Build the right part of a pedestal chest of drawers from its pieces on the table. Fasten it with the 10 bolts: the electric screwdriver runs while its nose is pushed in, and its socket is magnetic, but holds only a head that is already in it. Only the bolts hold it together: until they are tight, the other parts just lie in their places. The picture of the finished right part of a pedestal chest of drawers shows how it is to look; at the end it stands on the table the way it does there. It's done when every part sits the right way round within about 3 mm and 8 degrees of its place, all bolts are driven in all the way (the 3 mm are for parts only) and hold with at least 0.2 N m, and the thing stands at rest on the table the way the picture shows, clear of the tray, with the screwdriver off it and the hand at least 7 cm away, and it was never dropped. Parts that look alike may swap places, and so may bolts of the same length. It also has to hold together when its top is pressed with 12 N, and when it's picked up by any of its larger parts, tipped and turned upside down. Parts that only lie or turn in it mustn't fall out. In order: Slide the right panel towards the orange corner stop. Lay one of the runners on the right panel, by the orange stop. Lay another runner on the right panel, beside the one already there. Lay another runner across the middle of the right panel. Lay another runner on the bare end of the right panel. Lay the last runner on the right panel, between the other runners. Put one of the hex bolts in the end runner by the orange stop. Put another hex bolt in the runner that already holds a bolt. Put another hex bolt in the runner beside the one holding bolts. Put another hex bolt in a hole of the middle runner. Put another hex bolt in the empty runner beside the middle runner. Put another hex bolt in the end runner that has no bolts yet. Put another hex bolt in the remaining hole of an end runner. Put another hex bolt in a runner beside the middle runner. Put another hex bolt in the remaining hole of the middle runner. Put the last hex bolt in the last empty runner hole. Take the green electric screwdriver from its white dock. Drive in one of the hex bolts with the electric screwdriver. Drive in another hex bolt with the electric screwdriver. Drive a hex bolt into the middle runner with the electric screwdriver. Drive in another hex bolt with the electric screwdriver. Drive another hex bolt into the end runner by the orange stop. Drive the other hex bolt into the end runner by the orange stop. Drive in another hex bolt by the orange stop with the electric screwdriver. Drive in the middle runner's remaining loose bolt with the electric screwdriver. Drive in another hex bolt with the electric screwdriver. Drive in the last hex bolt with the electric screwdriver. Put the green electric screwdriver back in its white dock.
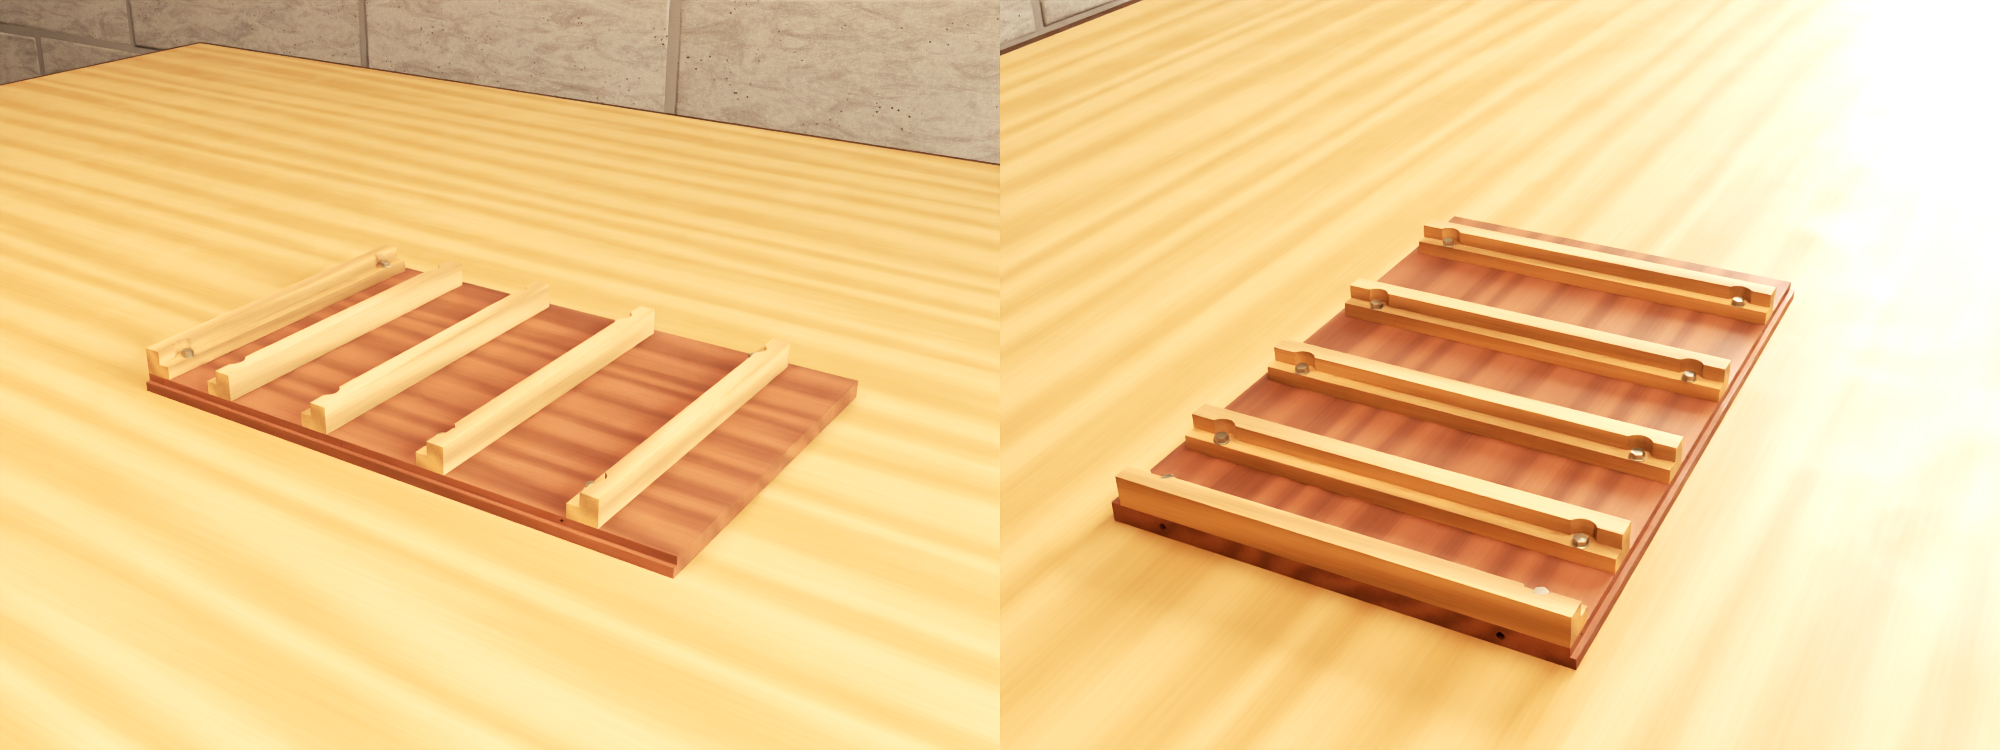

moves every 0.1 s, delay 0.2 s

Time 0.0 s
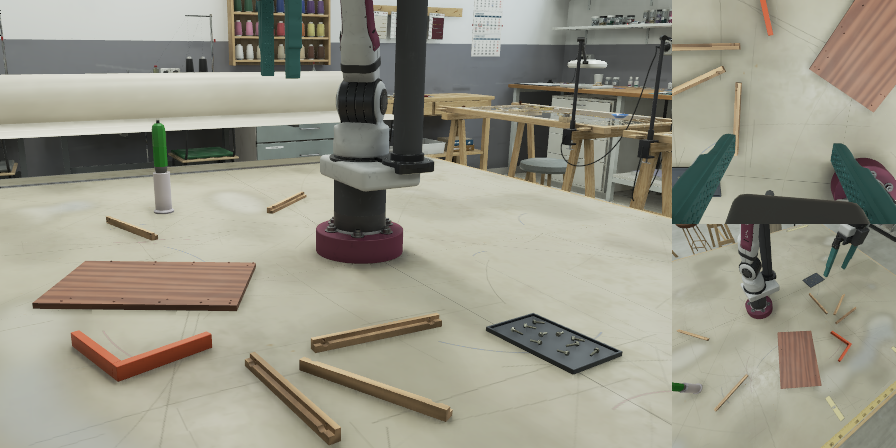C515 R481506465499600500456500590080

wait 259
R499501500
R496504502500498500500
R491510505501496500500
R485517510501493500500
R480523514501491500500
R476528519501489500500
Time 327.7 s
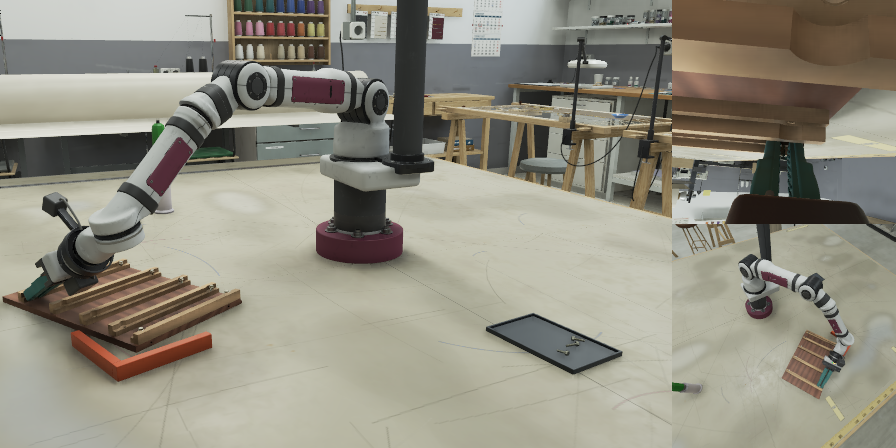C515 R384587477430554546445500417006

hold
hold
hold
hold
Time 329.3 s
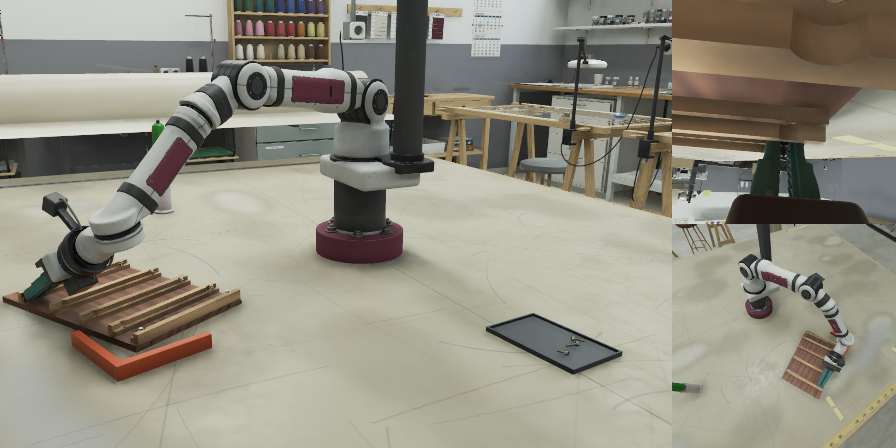C515 R384587477430554546445500417006

hold
hold
hold
hold
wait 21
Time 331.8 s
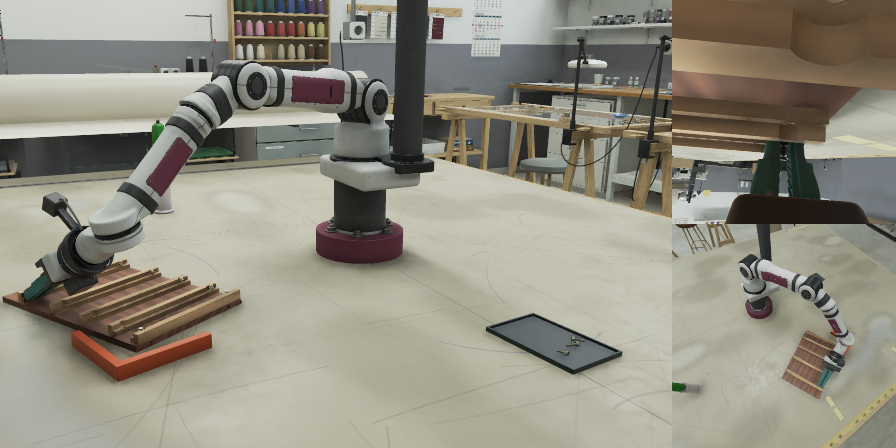C515 R384587477430554546445500417006

hold
hold
hold
hold
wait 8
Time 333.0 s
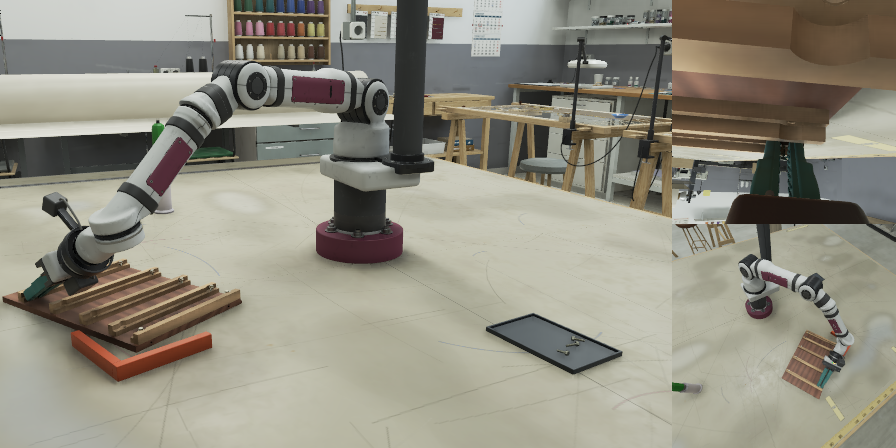C515 R384587477430554546445500417006

hold
hold
R500500500500500500514
R500500500500500500506
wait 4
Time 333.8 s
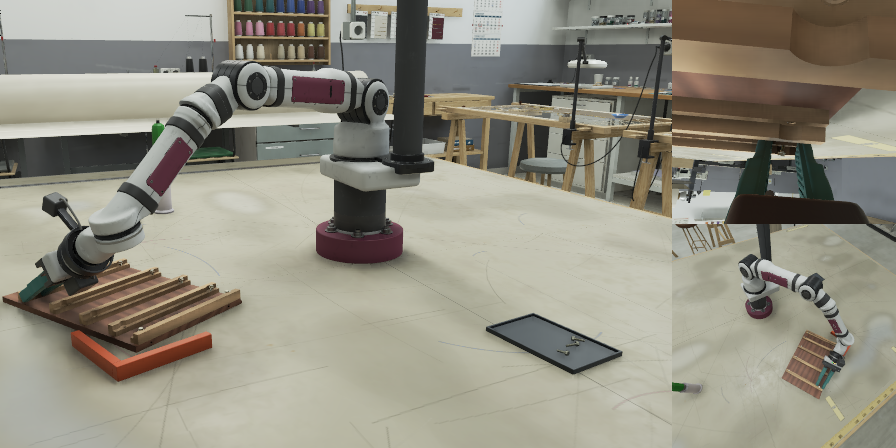C515 R384587477430554546445500417013

R500498500
R500495500
R502491500
R506487499
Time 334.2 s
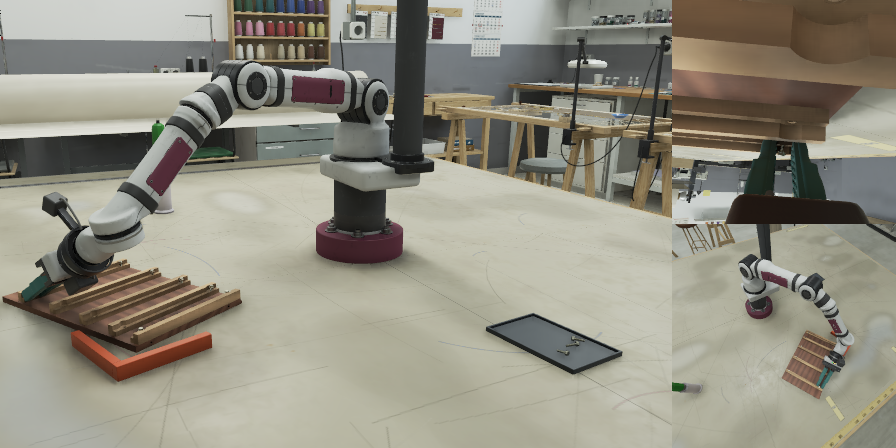C515 R384587477430554546445500417012

R513485495498500499500
R523488492497501497500
R533492490496502496500
R543496489495502495500
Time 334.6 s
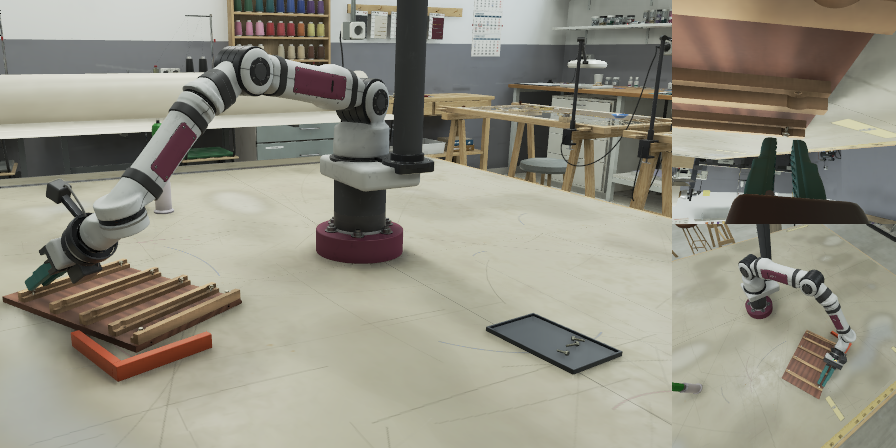C515 R389581475430556545445499416012

R549498488494502495500
R552499488494503494500
R553500489494503494500
R552500490494503494500
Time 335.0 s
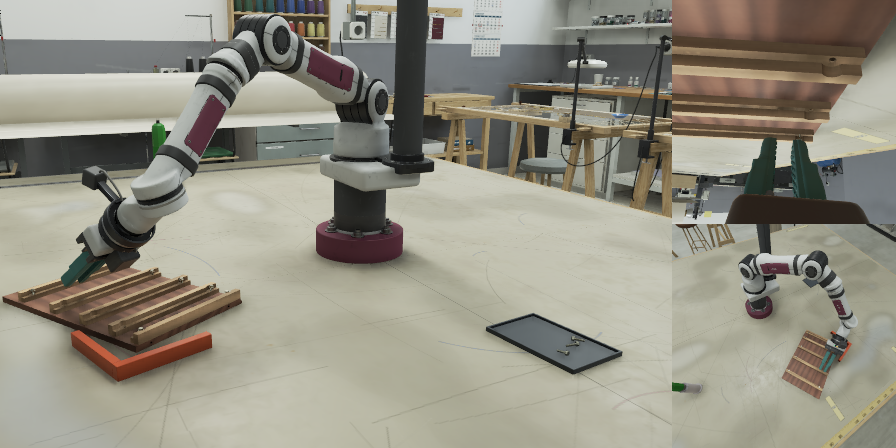C515 R405579471434563542444496417012

R552500489494503493500
R552499489494503493500
R553500488494503493500
R553501488495503493500
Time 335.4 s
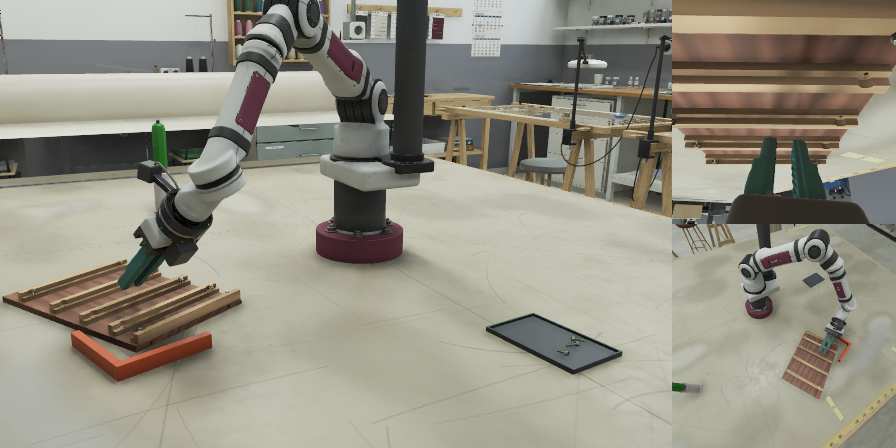C515 R428579466441571537441493420012

R553502488495503493500
R552504489494503493500
R551504489494503493500
R552502488494504493500
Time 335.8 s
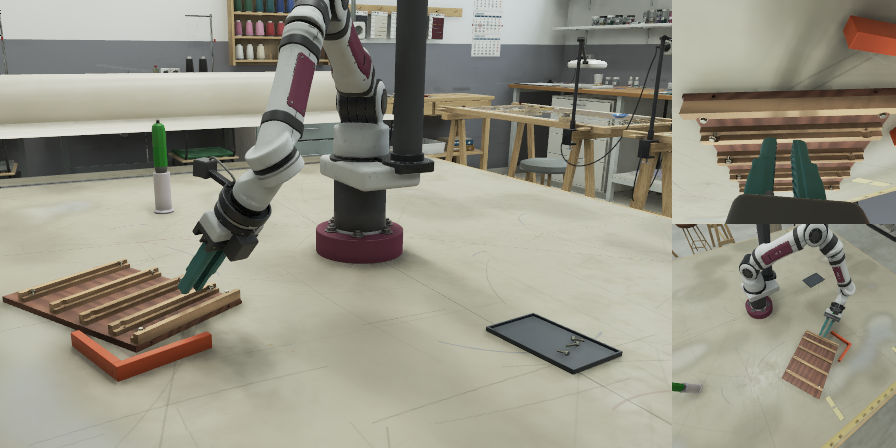C515 R450579461448579533438491422012

R553501487495504493500
R553501487495503493500
R552502488494503493500
R551503489494503493500
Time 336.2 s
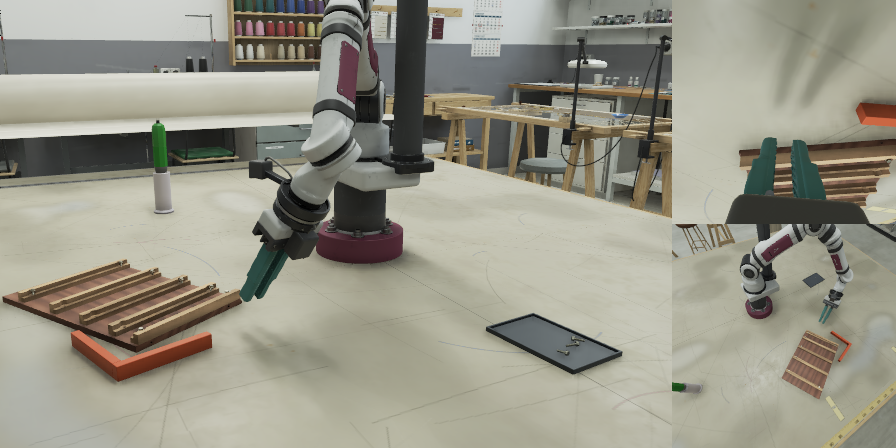C515 R473580456457586528433490426012

R551502490495503493500
R552500489495503493500
R553499489494503492500
R554500489494503492500
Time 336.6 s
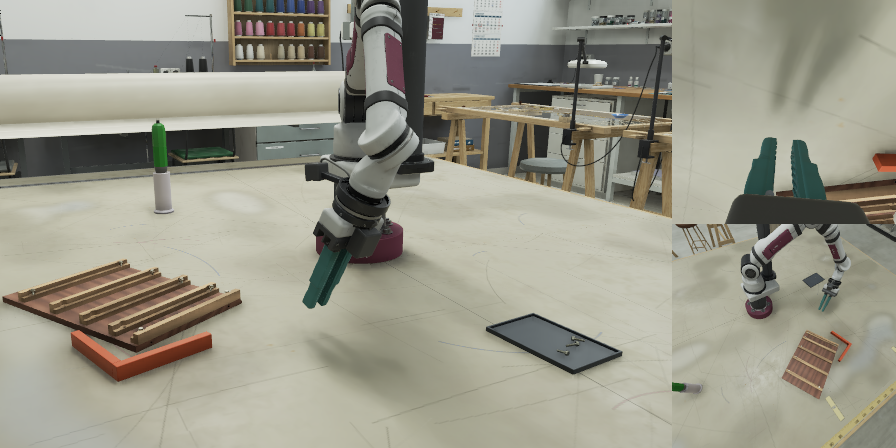C515 R495581452465591522430490429012

R554501488495503493500
R554501487495503493500
R554500487495503492500
R553500487495503492500
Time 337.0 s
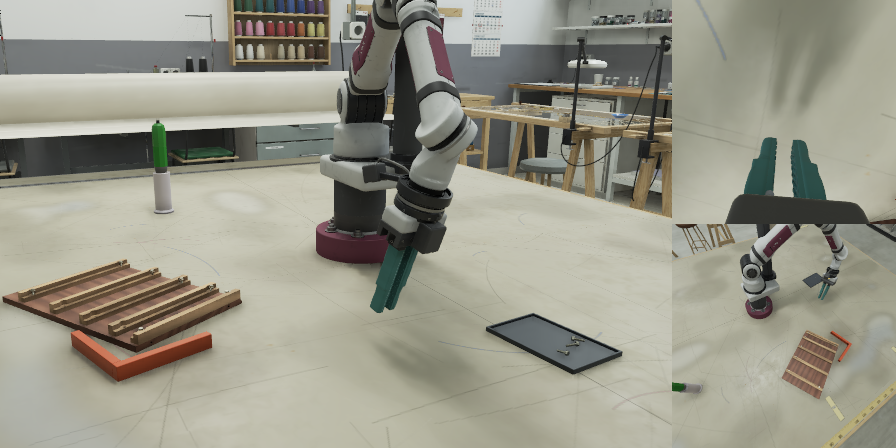C515 R521581447476596515426492434012

R552500486495503492500
R552502486494503492500
R553503487494503493500
R553502488495503493500
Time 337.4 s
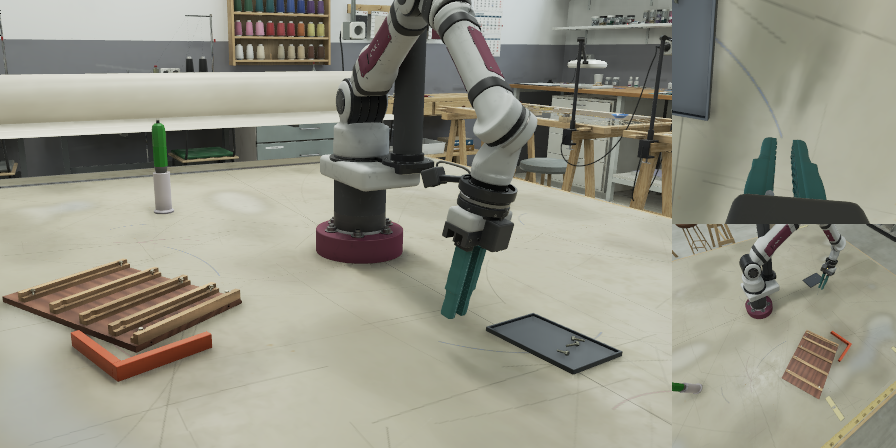C515 R544580441486599509422495437012

R549503490496502492500
R544505491496502493500
R535508493496502494500
R524512495
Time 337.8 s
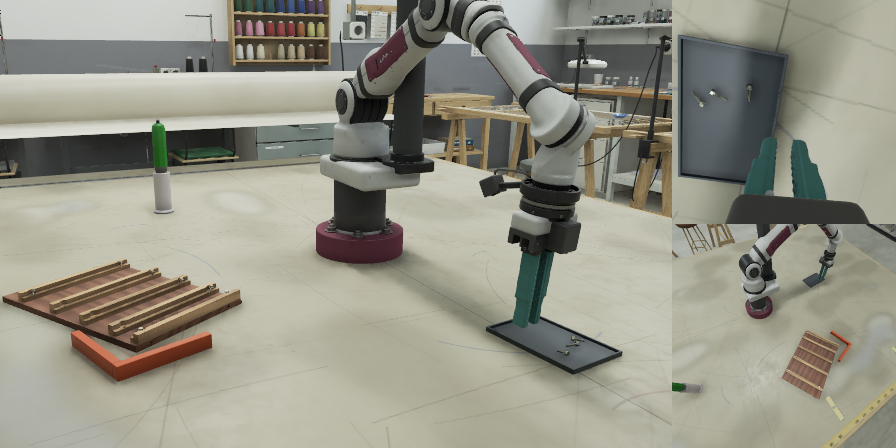C515 R565582437495600503420498441012

R513512497
R505510498499501498500
R501506498
hold
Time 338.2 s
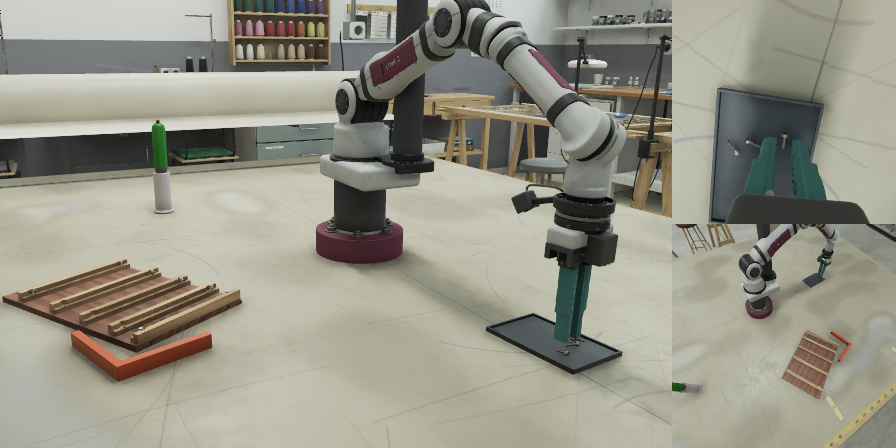C515 R574586435499600501419499442012

hold
R500500500
hold
hold
hold
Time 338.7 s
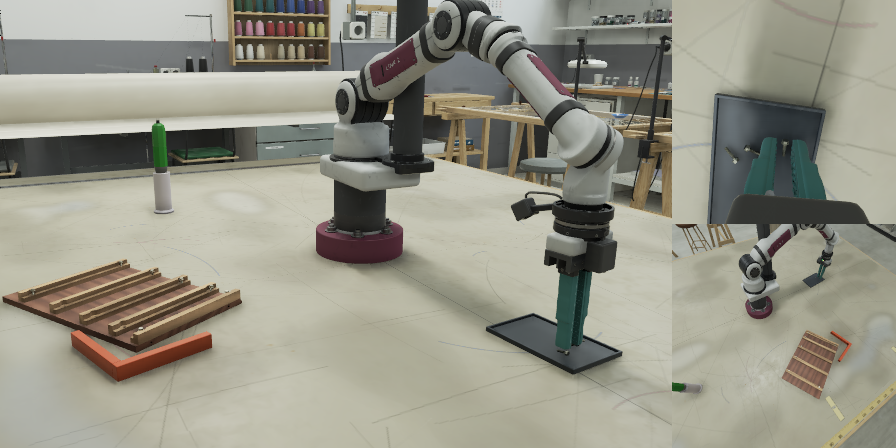C515 R574587435500600500418500443012

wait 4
R500501500
R500502500
R500505500
R500507499500501500500
R499507499
R500506499
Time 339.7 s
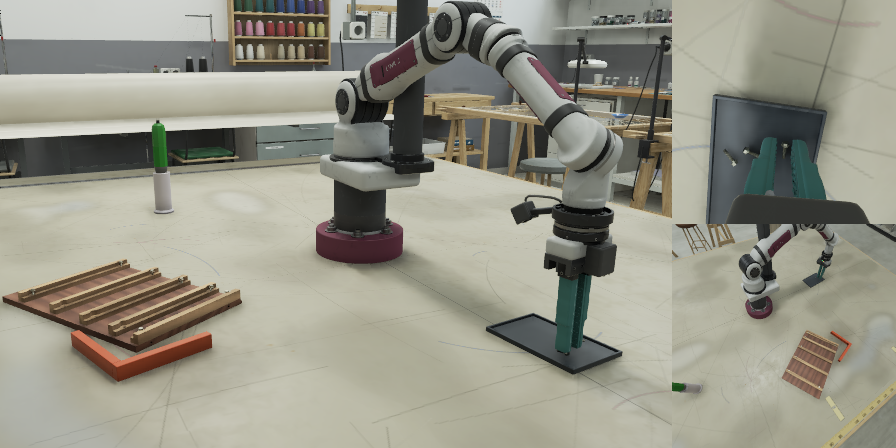C515 R574589435500600500418500443012

R500504500
R500502500
R500501500
R500501500500500500488
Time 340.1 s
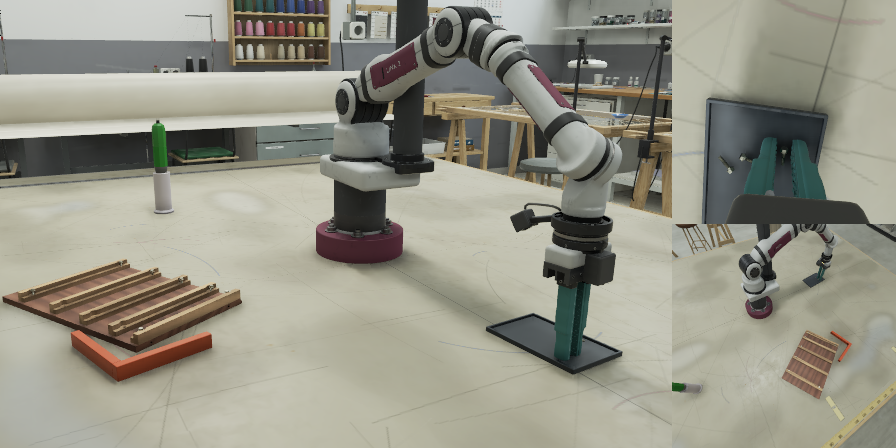C515 R574591434500600500418500443012

hold
hold
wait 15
R500498500
R499496502
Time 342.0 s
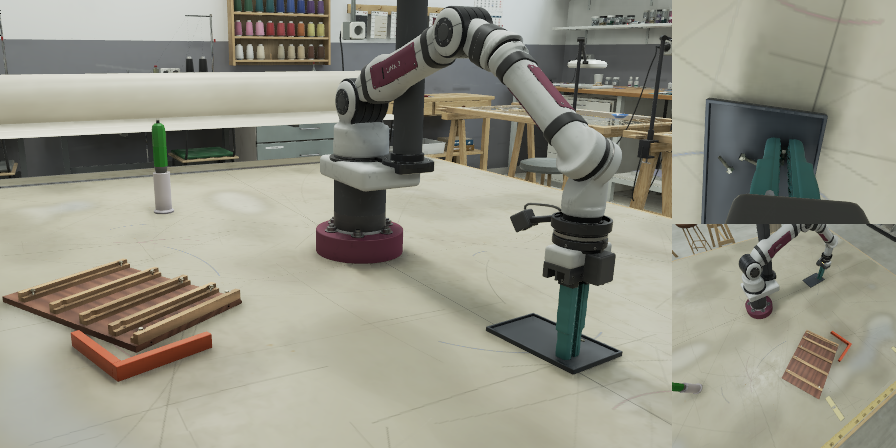C515 R574591434500600500418500443006

R495494507
R492493512
R488496519
R486500522
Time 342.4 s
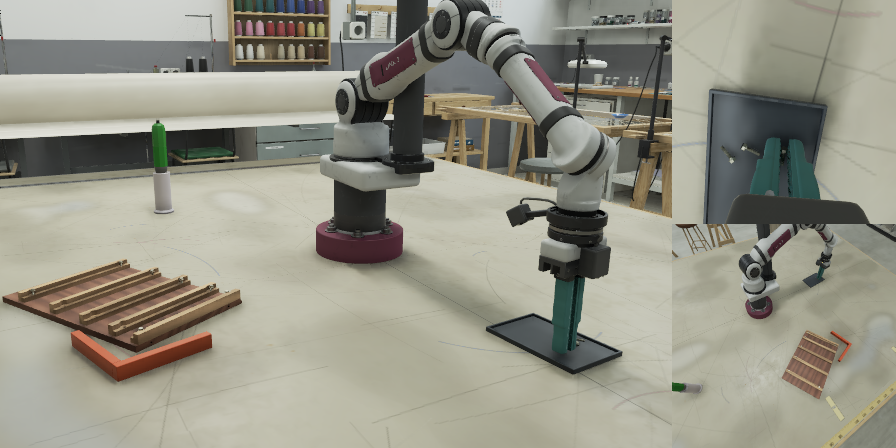C515 R572589437501600499418500443006

R488503520
R491505515
R495505509
R498504503
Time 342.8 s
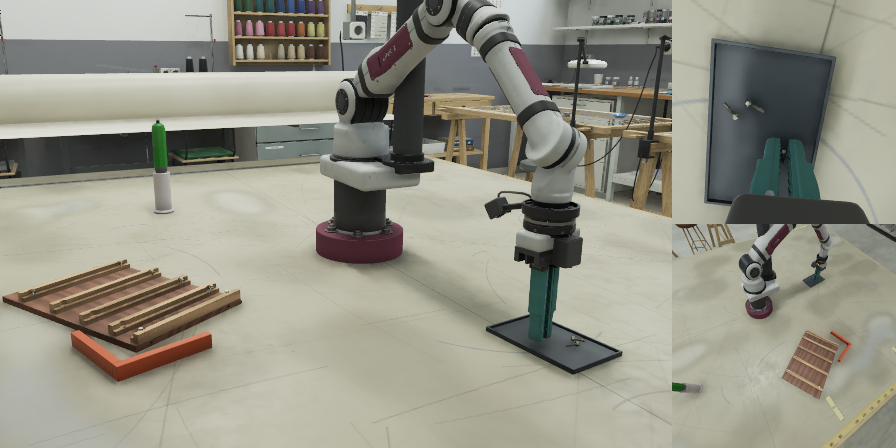C515 R567589445500600499418500443006

R499503501
R500502500
R500501500
R500501500
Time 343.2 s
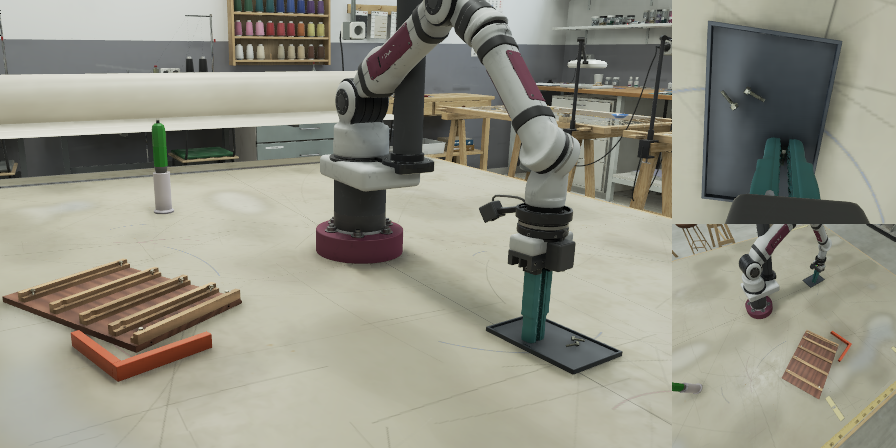C515 R566591446500600500418500443006

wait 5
R500501500500500500514
R500501500500500500506
hold
hold
hold
R500500500
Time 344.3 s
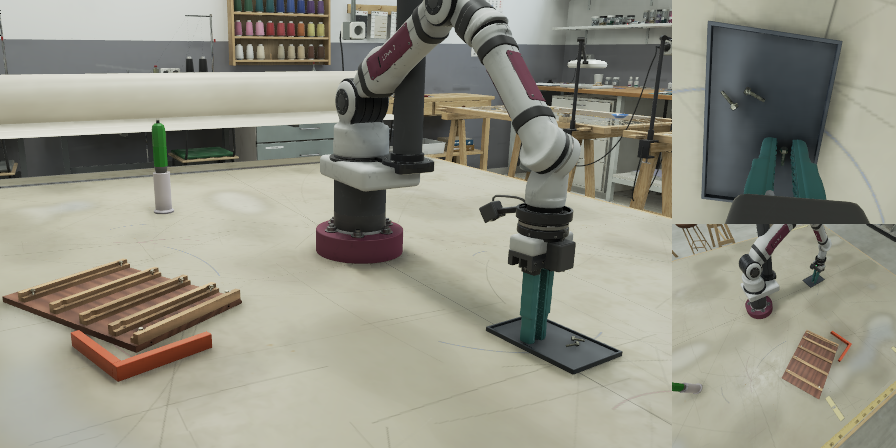C515 R566591446500600500418500443012

R500497500500501500500
R500494500500504501500
R500492500501508501500
R500492500502515501500
R499493500503523502500
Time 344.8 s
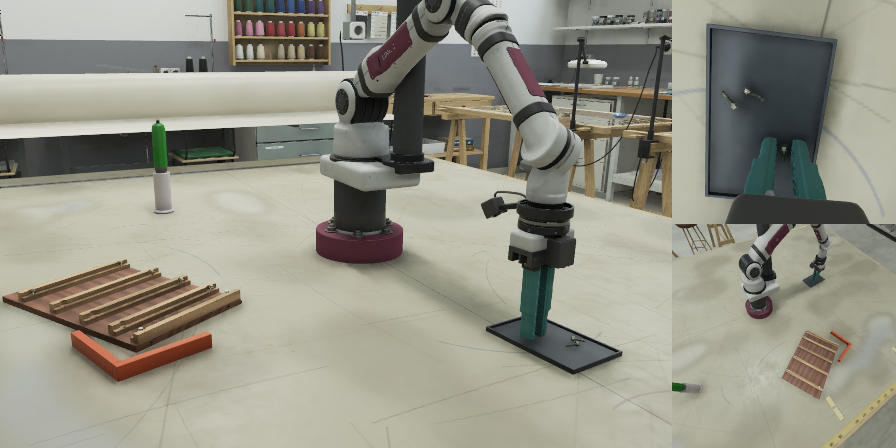C515 R566589446499600500415499447012

R499495500503529504500
R500497501503532504500
R500497501503533505500
R500497501502534505500
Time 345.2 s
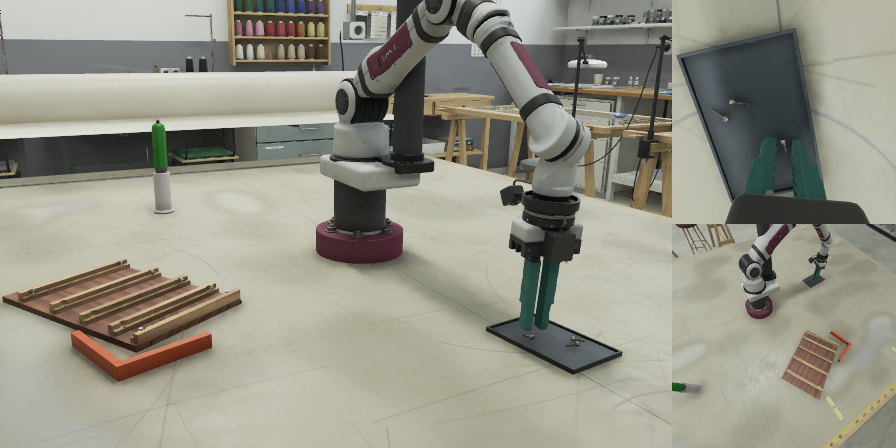C515 R566587446496600505402497481012

R500497501502534506500
R499497500502533506500
R499497500501533507500
R500497501501533507500
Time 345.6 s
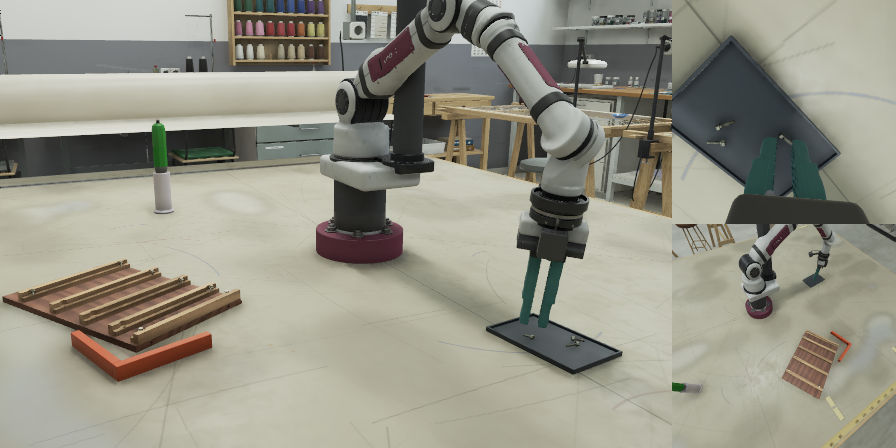C515 R566585447492599512408488537012

R500497500500533508500
R500498500500534509500
R500498501500533509500
R499497502500532509500
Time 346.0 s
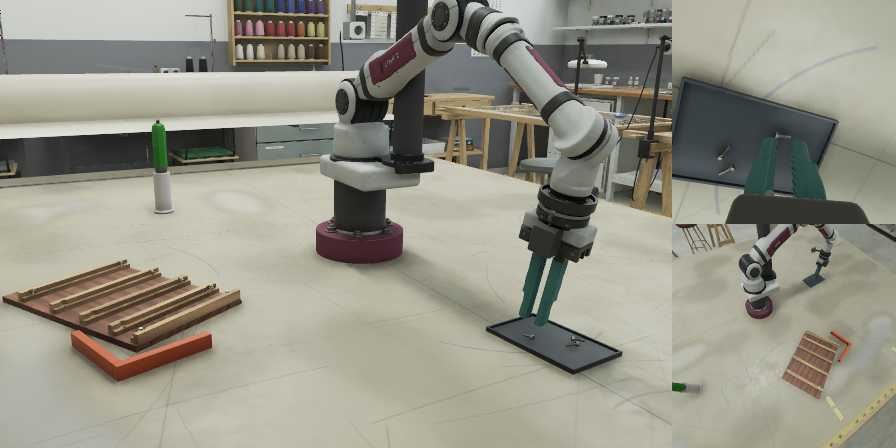C515 R566584447488598517435479573012

R499497501499533510500
R500497501498533511500
R499497501498532511500
R499498501498532511500
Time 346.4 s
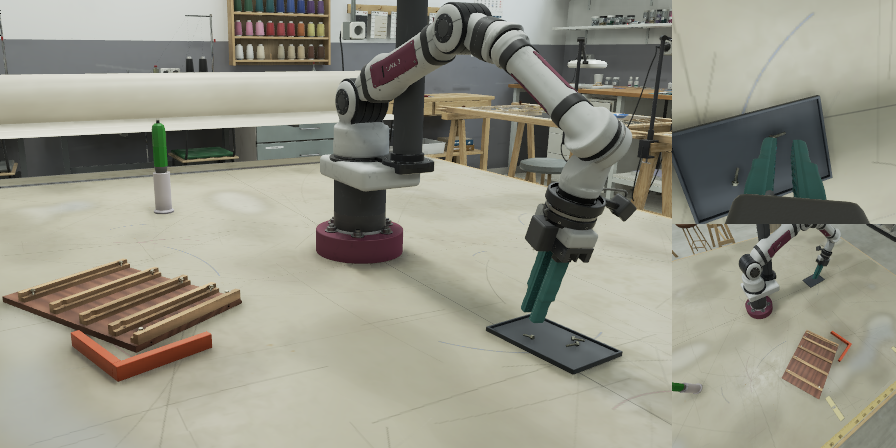C515 R566583447484596523482474595012

R499498501498532512500
R498497501498532513500
R499498500497531513500
R500498500497531513500
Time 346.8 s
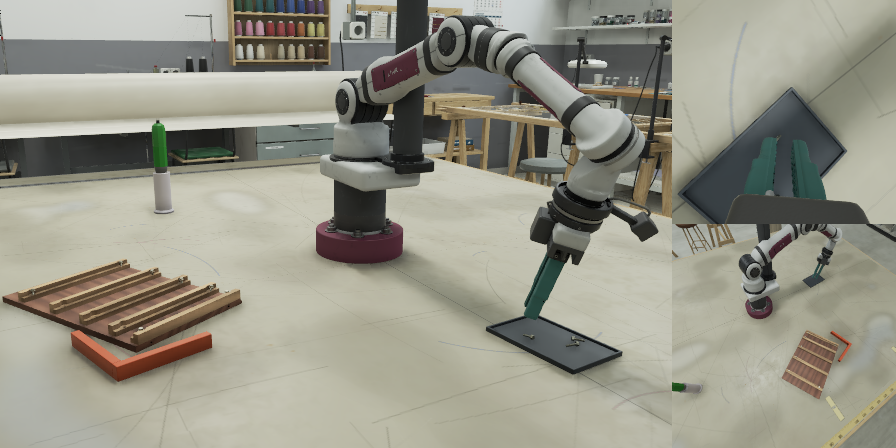C515 R565581447480594529533479592012

R500500501497528512500
R500504500497524511500
R501508500497518509500
R501512500498511506500
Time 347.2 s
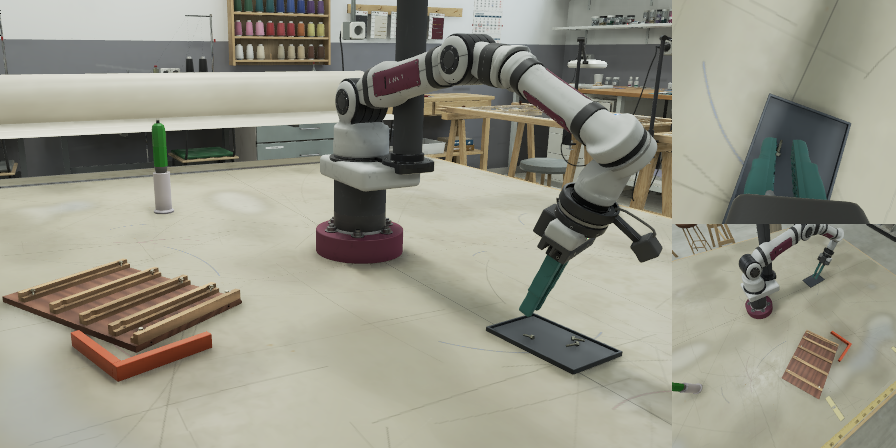C515 R565581448476591535576495565012

R501512500499505503500
R501510500
R500506500
hold
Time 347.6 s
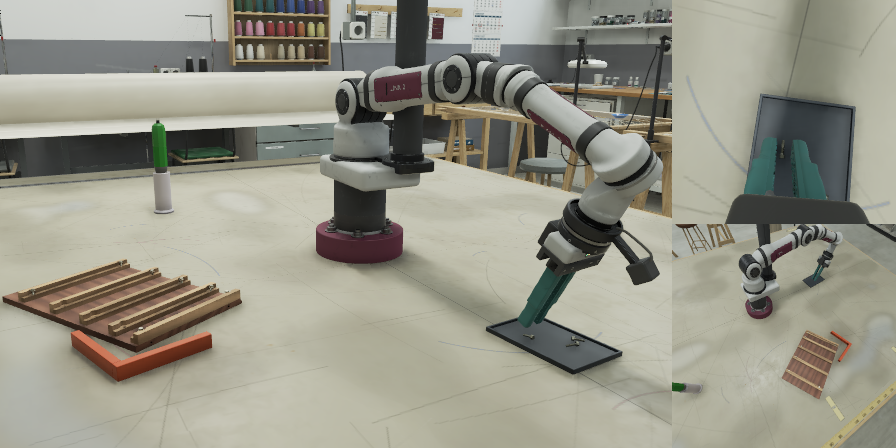C515 R565586448475590536583500556012

R500500499
hold
hold
hold
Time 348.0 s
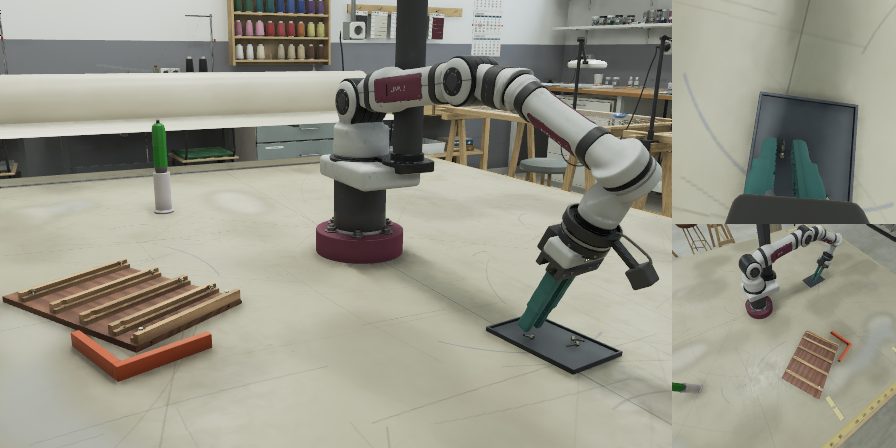C515 R565587448475590536582500557012

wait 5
R500502500
R500503500500501500500
R500505500
R500507500
R500506500
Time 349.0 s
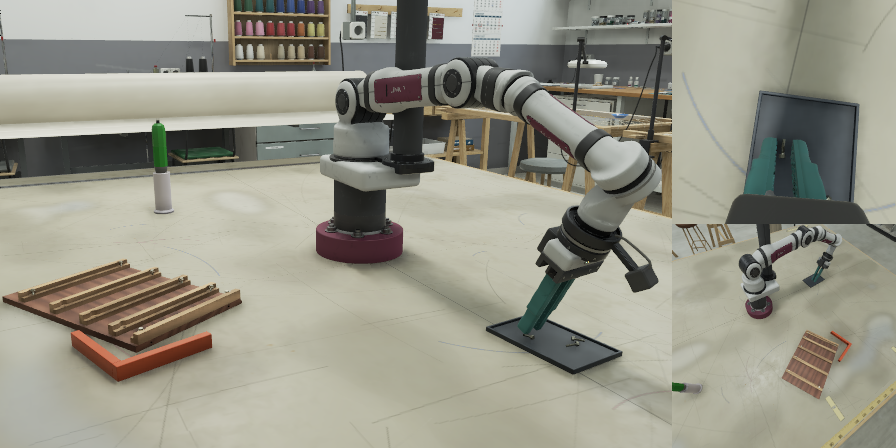C515 R565588448475590536583500556012

R500505500
hold
hold
R499500500500500500488
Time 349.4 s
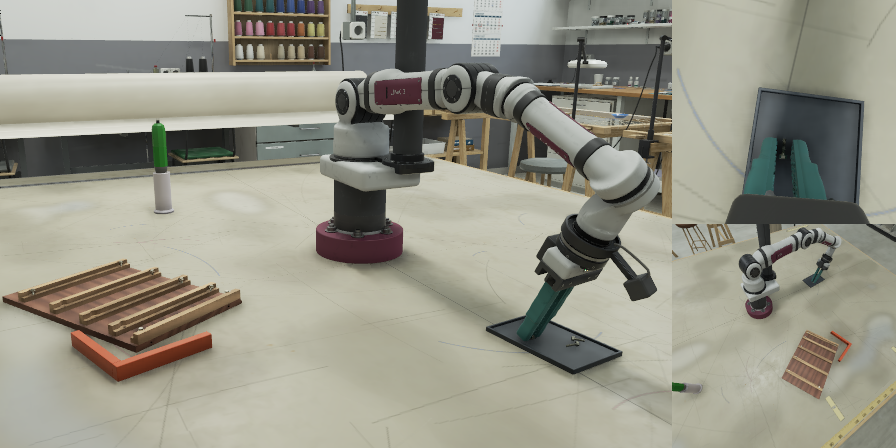C515 R565590448475590536583500556012

hold
R500500500
hold
hold
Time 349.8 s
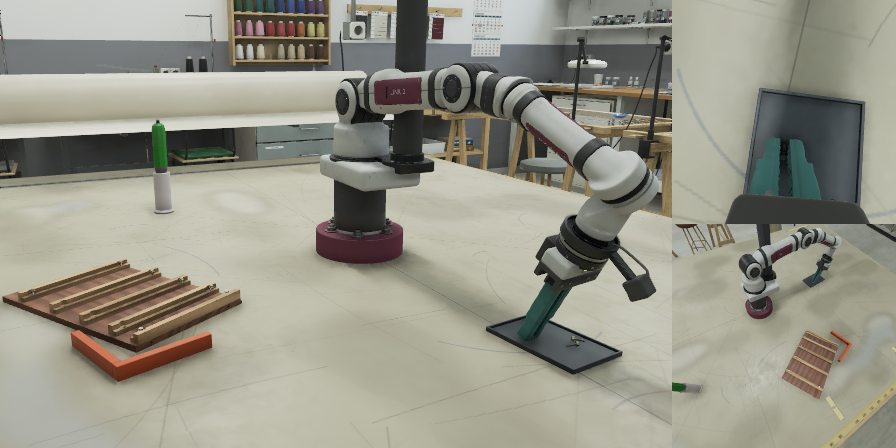C515 R565590448475590536583500556006

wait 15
R500498500
R500494499
R498490499501499499500
R494486501501497499500
R485485502503492498500
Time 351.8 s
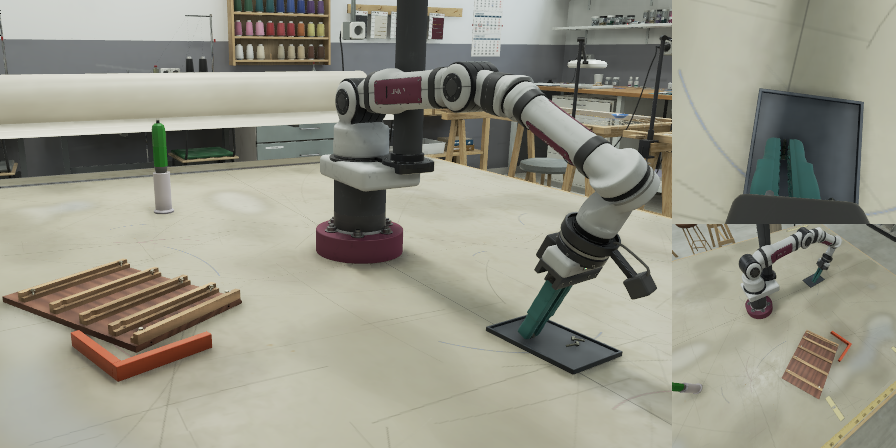C515 R565589447475590536583500556006

R473487502505485497500
R462490503508479496500
R454494505510474494500
R449497507512470493500
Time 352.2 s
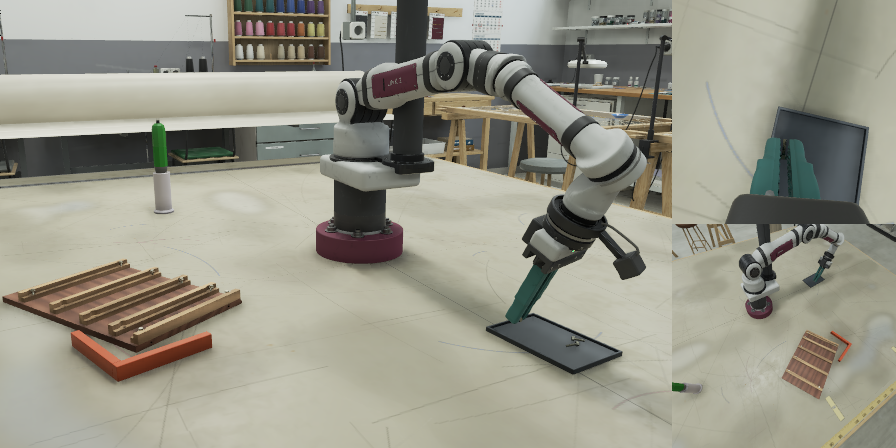C515 R558583448474590536575495566006

R449497508513469493500
R448497507513469493500
R446498507514470493500
R445499507515470493500
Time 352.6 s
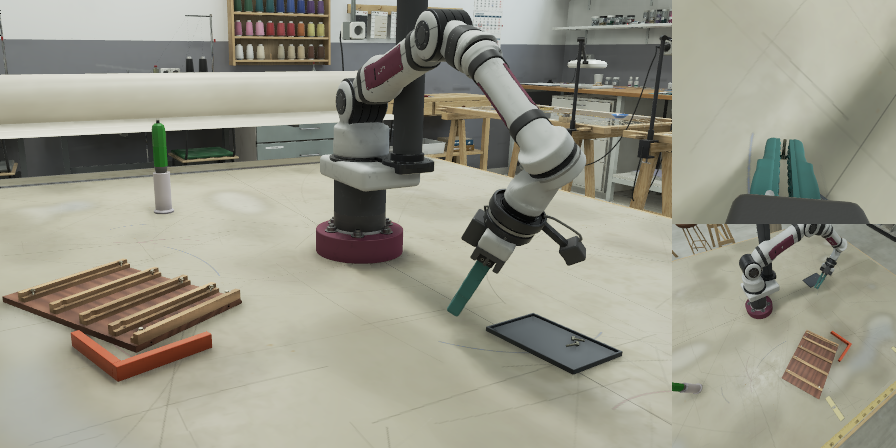C515 R538581450468587538540476588006

R445500505515470492500
R445500504516471492500
R446498506516471492500
R447497507516471492500
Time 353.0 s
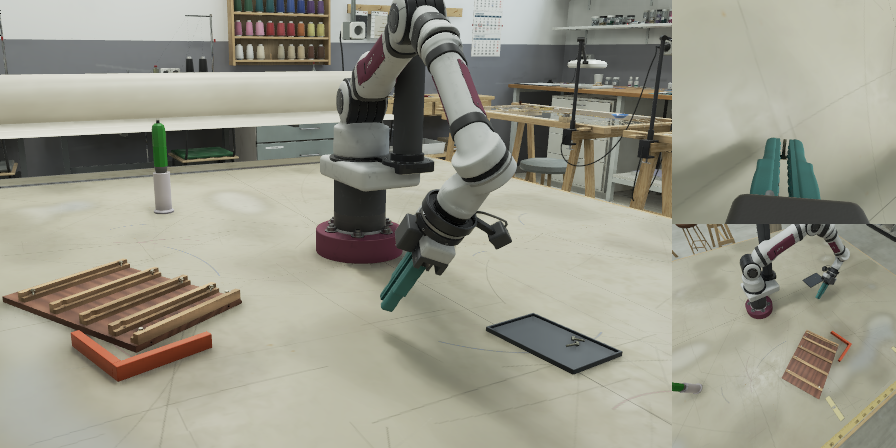C515 R514581453461583540495454589006

R446496507517472492500
R444496506518472492500
R443496506519472492500
R443497506519473492500
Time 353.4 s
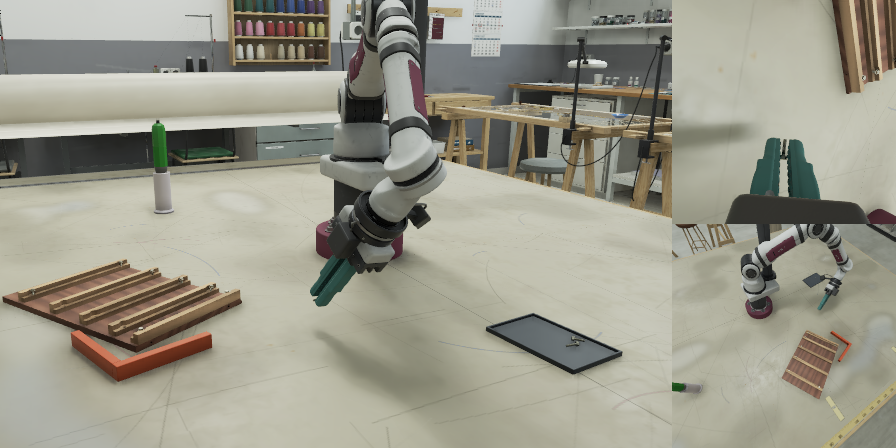C515 R491580455454578542454439564006

R443500505520473491500
R444501505520473491500
R444499506520474491500
R446497505521474491500
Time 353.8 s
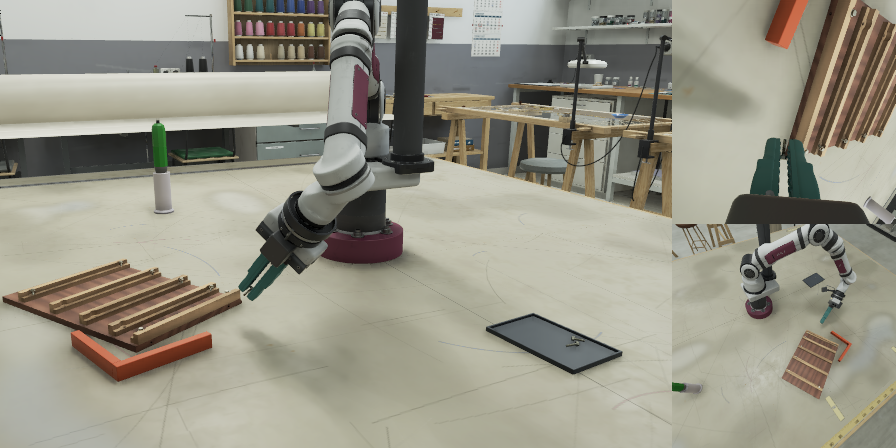C515 R466579458447573543427435521006

R448497504521475491500
R448498504522476491500
R448499504522476491500
R448500504523476491500
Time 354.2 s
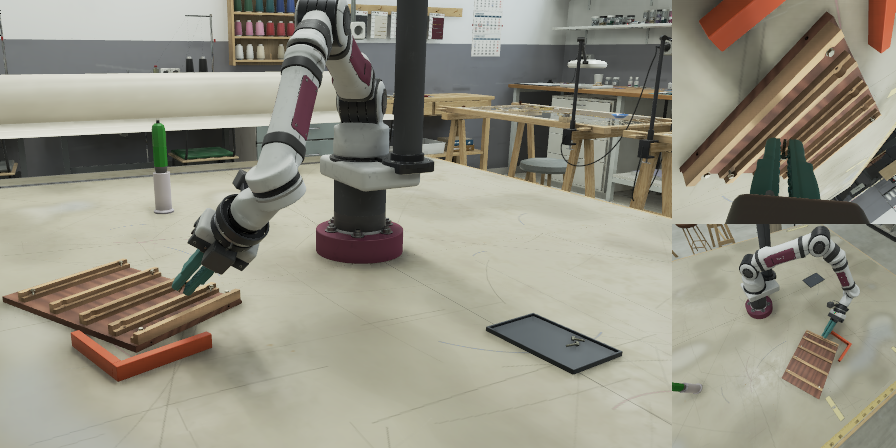C515 R443578460441568544419448473006

R448500503523476491500
R450502503522479491500
R457506504519482493500
R467509504514486495500
